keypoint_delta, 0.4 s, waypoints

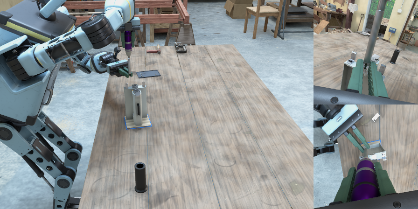R -137 457 1384, -1 100 1, 98 1 21, 32. L -144 610 1391, 60 6 -80, -80 0 -60, 11. Base. Camera 831, -1 49 87, 100 1 0

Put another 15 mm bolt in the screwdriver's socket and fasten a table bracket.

R499498495531501506469500493 L484502544504513504496512498 B500500500
